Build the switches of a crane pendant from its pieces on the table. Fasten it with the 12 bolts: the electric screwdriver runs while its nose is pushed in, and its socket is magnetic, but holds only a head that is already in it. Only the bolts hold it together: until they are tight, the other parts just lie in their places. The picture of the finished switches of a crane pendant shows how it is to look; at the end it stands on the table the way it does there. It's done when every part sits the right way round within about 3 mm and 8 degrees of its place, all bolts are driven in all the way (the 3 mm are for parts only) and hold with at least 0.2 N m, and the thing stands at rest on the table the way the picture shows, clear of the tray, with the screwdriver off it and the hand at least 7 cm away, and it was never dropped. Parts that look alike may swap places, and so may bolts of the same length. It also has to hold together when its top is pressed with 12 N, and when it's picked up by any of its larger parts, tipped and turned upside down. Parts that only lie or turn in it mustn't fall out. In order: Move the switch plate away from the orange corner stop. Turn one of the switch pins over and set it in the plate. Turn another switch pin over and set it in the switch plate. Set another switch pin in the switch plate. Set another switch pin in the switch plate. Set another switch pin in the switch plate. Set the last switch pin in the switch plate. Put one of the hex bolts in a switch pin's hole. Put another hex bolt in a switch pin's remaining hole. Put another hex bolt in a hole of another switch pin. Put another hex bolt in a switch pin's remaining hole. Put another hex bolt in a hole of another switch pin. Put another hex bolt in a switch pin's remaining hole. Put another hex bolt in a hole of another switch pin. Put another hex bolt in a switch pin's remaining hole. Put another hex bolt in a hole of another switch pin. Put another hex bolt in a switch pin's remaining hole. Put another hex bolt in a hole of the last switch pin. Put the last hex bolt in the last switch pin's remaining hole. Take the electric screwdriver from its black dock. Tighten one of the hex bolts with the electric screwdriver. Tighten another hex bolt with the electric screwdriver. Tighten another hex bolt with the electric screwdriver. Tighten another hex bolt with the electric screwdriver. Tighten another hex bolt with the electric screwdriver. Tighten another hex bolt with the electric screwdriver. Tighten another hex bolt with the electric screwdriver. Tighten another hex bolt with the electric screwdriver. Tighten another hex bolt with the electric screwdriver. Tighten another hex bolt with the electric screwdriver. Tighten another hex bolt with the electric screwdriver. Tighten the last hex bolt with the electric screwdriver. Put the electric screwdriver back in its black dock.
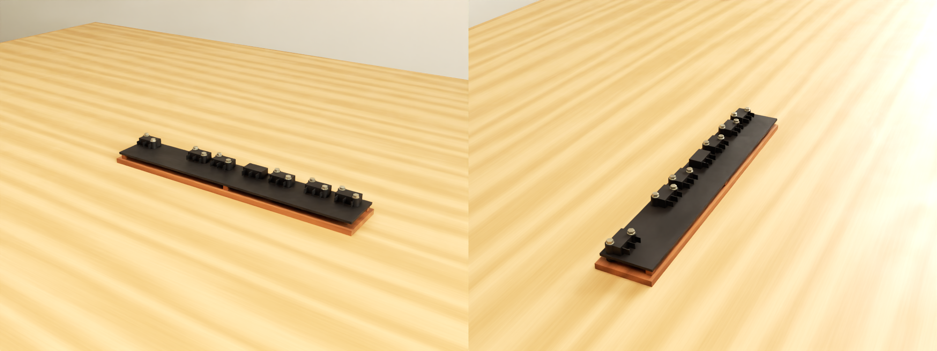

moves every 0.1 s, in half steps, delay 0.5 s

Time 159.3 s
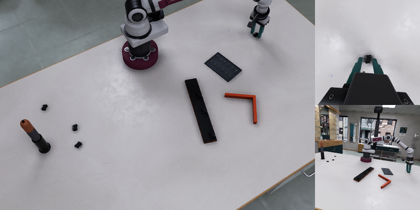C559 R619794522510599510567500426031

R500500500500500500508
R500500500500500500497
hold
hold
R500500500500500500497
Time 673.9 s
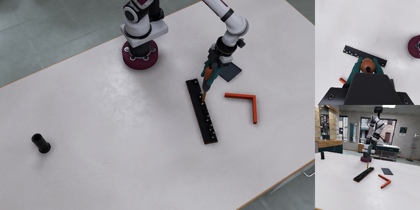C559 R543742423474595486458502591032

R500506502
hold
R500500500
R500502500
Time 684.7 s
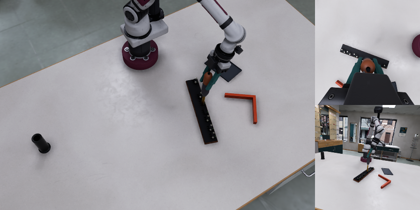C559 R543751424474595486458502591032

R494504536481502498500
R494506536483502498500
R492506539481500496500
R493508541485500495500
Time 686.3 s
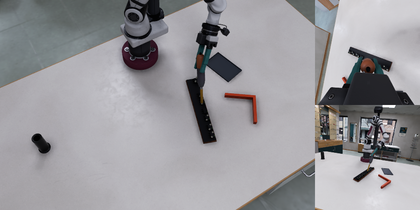C559 R539754443481581445461545580032

R513480458532498507500
R512488462528498506500
R509494474519498504500
R505496485511498502500
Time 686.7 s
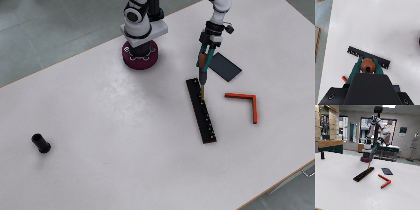C559 R541746438478590462460528587032

R503498493504498501500
hold
hold
hold
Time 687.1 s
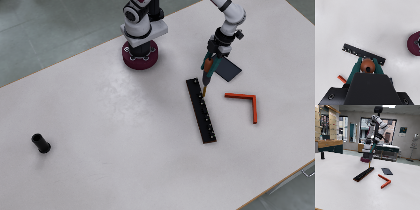C559 R544742430473595486459502591032

R500498500498500500500
hold
hold
hold
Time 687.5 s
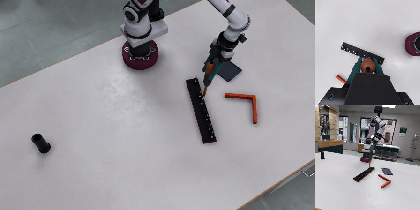C559 R545742429473596488458500591032

hold
hold
hold
hold
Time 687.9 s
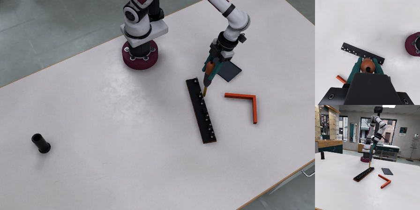C559 R544742429473595487458501591032

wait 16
R500502502
R501520504
R503530503
hold
R502498502
R500496502
R500502500
R500504500
R500502500
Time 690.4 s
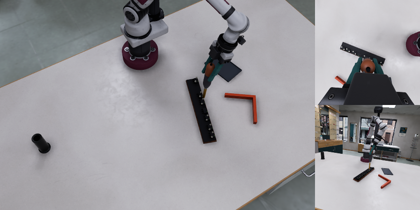C559 R545746430473595487458500591032

R498502500
R498502500
R500502500
R500502500
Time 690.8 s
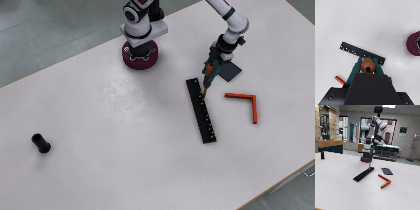C559 R545746430473595487458501591032

R500502500
R498504500
R498504500
R500504500
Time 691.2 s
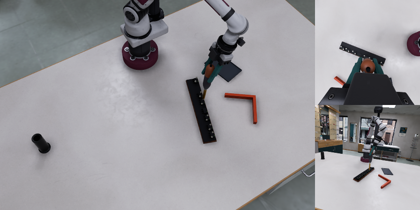C559 R545747430473595487458501591032

R500504500
hold
hold
R500504500
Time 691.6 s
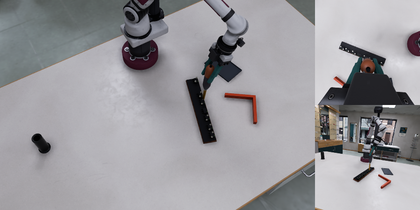C559 R544748430473595487458501591032

hold
hold
hold
hold
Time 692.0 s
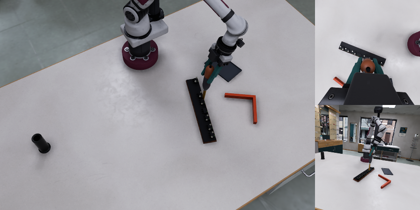C559 R544749430473595487458501591032

R500504500
hold
hold
R500504498
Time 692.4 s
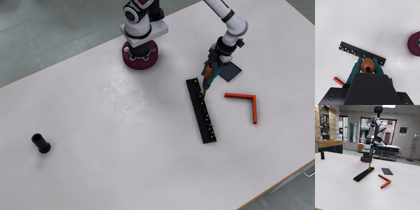C559 R544749430473595487458500591032

hold
R498504500
hold
hold
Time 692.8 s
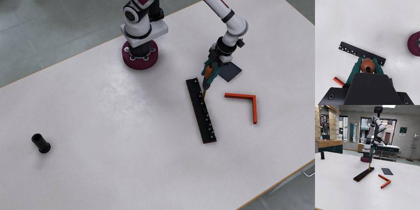C559 R544749430473595487458500591032

hold
hold
hold
hold
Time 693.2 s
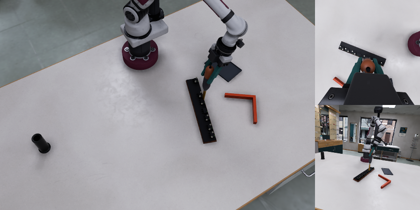C559 R544749430473595487458501591032

R500504500
hold
R500506500
hold
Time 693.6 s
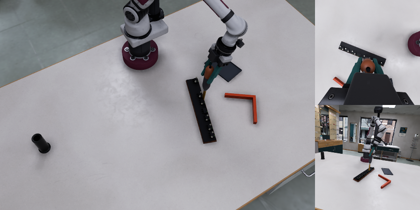C559 R544749430473595487458501591032

hold
hold
hold
hold
hold
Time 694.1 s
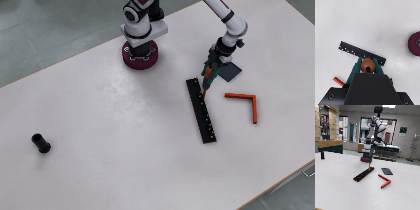C559 R544749430473595487458500591032

R500506500
hold
hold
hold
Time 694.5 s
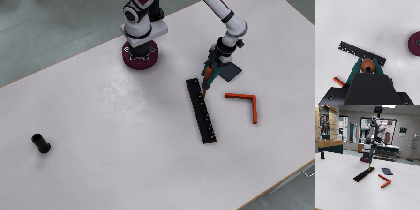C559 R544749430473595487458500591032

hold
hold
hold
hold
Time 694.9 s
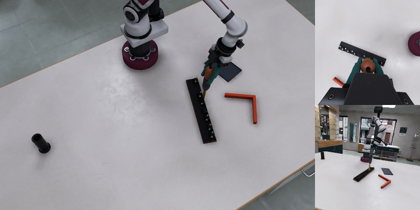C559 R544750430473595487458500591032

hold
hold
hold
hold
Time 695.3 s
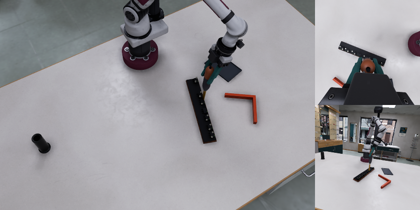C559 R544750430473595487458500591032

R498504500
hold
R500506498
hold
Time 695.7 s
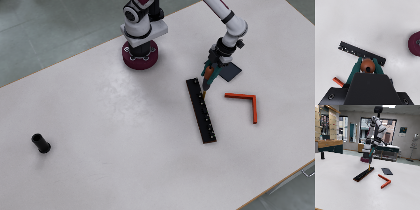C559 R544750430473595487458500591032

R500504500
hold
hold
hold
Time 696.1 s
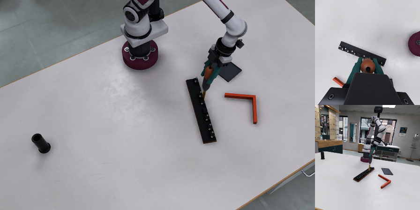C559 R544750430473595487458501591032

hold
hold
hold
hold
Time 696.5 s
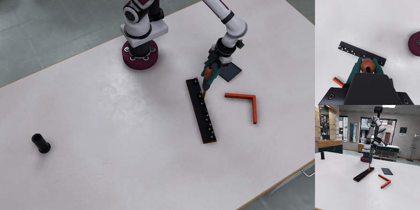C559 R544750430473595487458500591032

R500504500
R500506500
hold
R500508500
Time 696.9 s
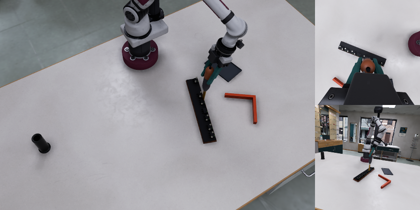C559 R544750430473595487458500591032

hold
hold
R498506498
hold
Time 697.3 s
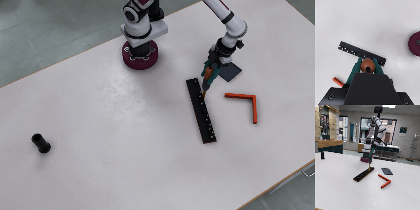C559 R544750430473595487458500591032

R500506500
R500508500
hold
hold
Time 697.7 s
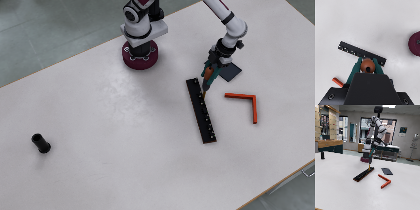C559 R544751430473595487458500591032

hold
hold
hold
hold
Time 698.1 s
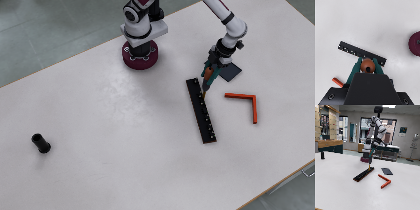C559 R544751430473595487458500591032

hold
R498506500
R498508500
hold
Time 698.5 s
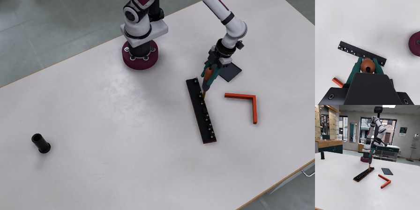C559 R544751430473595487458500591032

hold
hold
hold
hold
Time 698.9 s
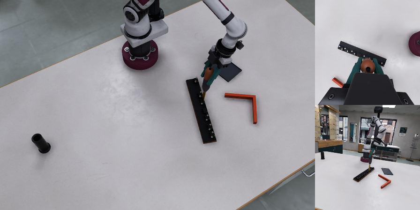C559 R544751430473595487458500591032

R500508498
hold
hold
hold
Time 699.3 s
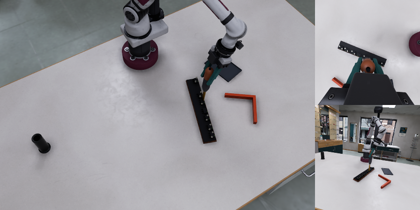C559 R544751430473595487457500590032

hold
hold
hold
hold
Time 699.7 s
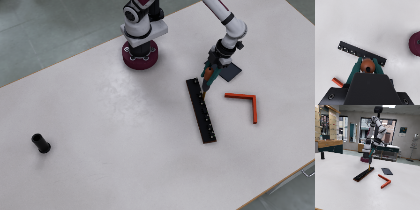C559 R544751429473595487458500591032

hold
hold
hold
hold
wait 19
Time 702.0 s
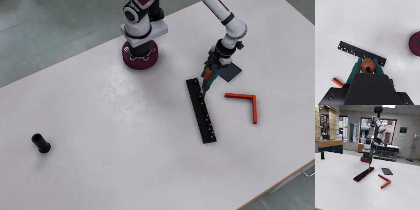C559 R544751429473595487458500591032

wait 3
R498506500498500498500
R497502503495500497500
R495498507493500497500
R495496515489500496500
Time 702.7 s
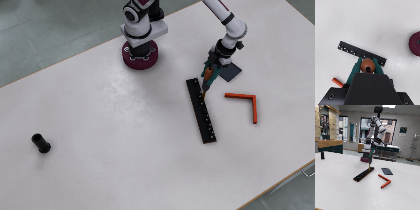C559 R544751429473595487458500591032

R495496524483500496500
R494498530481502496500
R493502534481502496500
R494504538481500496500
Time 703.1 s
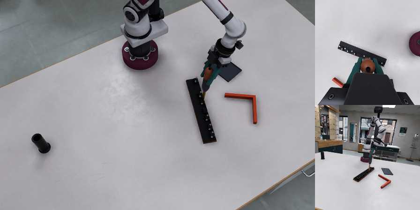C559 R544751430474595486458502591032

R496506538481500498500
R496506538481502496500
R496508538481502496500
R494508536483500496500
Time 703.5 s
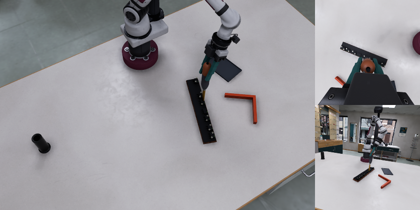C559 R543751435477593472458517589032

R493508532483500498500
R496506528483502498500
R498504521487502497500
R499498513493500497500
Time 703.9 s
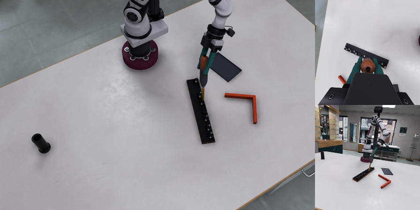C559 R542753443480587455459535584032

R500488502
R500476492507500503500
R500466484515500503500
R500462471524500505500
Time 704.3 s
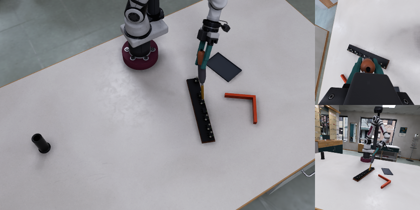C559 R540755449481580443460547579032

R502464461530502506500
R502468452534502507500
R499472451535500509500
R500482453532498507500
